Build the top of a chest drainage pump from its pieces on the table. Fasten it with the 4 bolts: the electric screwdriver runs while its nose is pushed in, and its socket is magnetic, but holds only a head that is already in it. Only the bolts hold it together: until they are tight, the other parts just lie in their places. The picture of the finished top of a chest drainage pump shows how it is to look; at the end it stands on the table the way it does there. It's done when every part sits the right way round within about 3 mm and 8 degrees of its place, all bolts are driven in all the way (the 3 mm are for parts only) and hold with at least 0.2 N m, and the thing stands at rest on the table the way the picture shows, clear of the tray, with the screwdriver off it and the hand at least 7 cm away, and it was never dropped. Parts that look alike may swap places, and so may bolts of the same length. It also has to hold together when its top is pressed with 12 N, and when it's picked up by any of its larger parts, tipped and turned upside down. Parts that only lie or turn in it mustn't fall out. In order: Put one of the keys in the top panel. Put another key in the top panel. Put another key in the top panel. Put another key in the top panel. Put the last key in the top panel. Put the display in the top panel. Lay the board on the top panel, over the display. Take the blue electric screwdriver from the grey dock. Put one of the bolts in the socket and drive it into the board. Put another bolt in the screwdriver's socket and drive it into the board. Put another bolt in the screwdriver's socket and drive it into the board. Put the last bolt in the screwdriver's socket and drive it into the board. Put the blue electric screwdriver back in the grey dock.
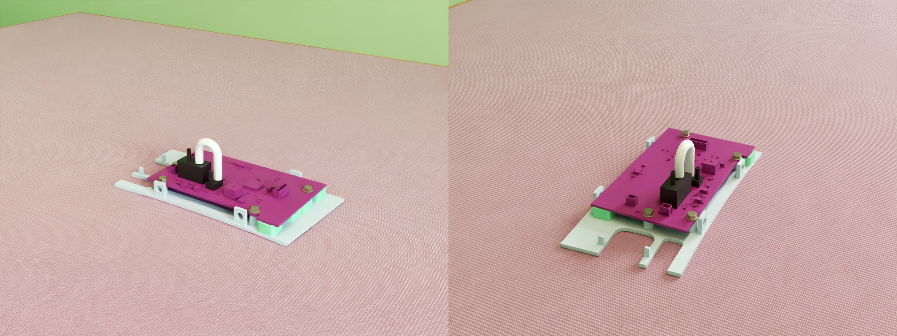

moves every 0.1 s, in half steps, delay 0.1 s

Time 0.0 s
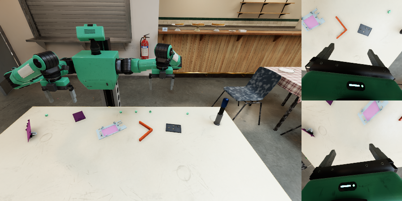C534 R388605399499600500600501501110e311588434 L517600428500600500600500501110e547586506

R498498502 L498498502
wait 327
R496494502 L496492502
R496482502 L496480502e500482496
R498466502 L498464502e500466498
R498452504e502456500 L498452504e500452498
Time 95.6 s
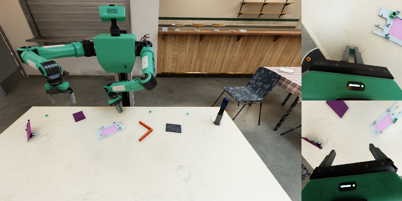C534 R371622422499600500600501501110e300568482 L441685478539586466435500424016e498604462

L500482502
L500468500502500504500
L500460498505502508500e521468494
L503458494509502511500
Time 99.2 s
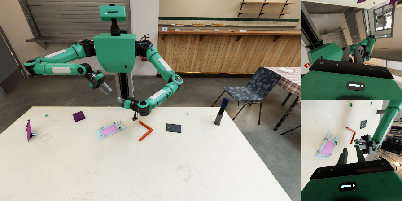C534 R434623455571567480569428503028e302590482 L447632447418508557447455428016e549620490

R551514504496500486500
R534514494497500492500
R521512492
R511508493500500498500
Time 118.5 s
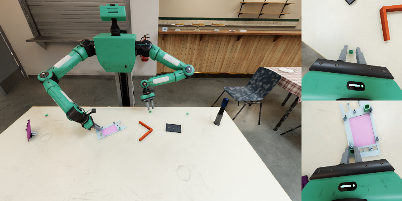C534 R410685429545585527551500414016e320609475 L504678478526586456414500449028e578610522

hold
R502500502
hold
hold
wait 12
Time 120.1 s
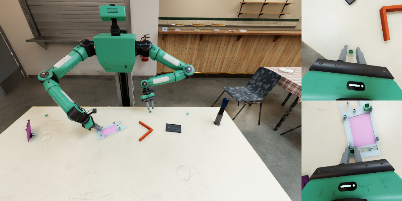C534 R410685429544586527551501414016e321608475 L504678478526586456414500449028e578610522

hold
hold
hold
hold
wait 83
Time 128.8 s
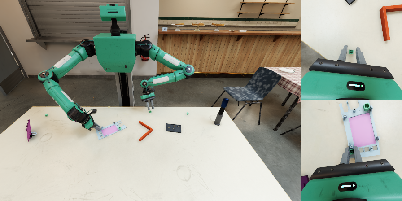C534 R411685429544586526551500414016e321608475 L504678478526586456414500449028e578610522

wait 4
R500500502500500500515
R500500502500500500504
hold
R500496502
R500492504
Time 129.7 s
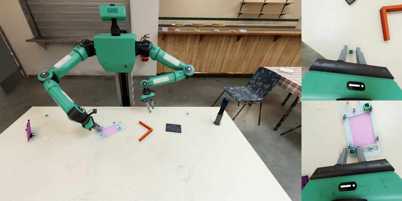C534 R411685429544586527551501414031e321608474 L504678478526586456414500449028e578610522

R500482504
R500472504
R498464502
R498458502
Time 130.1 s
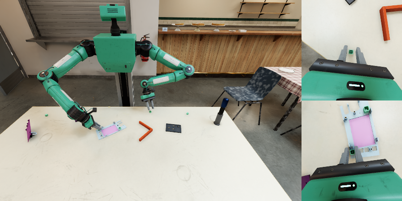C534 R411682429544586526551500414020e320607474 L504678478526586456414500449028e578610522

R496462502
R498470502
R498482502
hold
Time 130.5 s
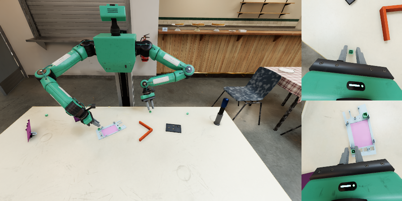C534 R411675429544586526551500414020e318603474 L504678478526586456414500449028e578610522

hold
hold
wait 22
L498502502
L496508502500498500500
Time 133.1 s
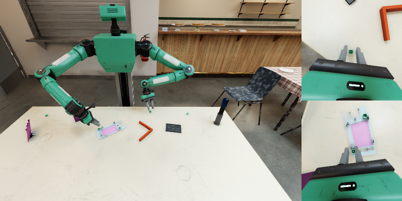C534 R411674429544586527551501414020e318603474 L504678478526586456414500449028e578610522

L496516504500494500500
L496524504500492498500
L496524504
L498520504500498500500
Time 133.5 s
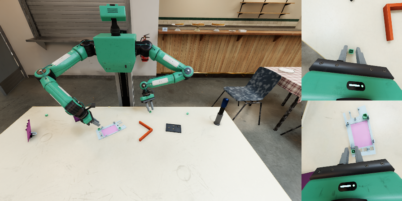C534 R411674429544586527551501414020e318603474 L503682479528586457416501446028e577613521

L498514504
L496508504
L496504502
hold
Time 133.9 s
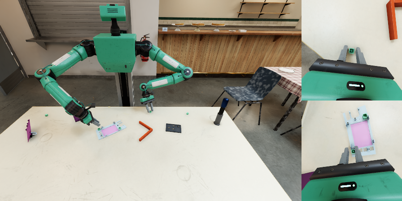C534 R411674429544586527551500414020e318603474 L503685479528586457416500445028e576615521

hold
L500498500498498500472
hold
L498498502500500500500
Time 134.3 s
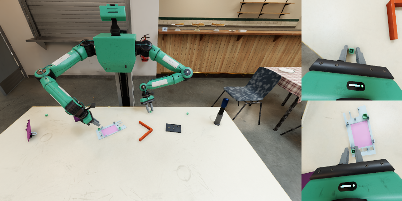C534 R411674429544586527551501414020e318603474 L503685479528586457417500445017e576615521

hold
hold
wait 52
R498492502 L498490500e499492492
R498480500 L498480500
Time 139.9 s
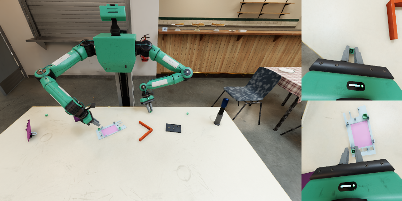C534 R411674429544586527551501414020e318603474 L503685479528586457417500445016e576615521

R490470503498498500500 L491470495
R479466508496494500505 L482464486
R457468515494490501500 L465462472
R436476521494486503500 L447468462
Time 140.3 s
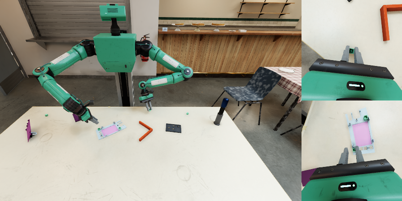C534 R409669430543586526552499415023e315600475 L501680477528586457416500445016e575614518

R417488527492482503500 L434478453500502498500
R405500531491478505500 L426488446
R401506533491476505500 L421494440
R403508531492476505503 L423494438
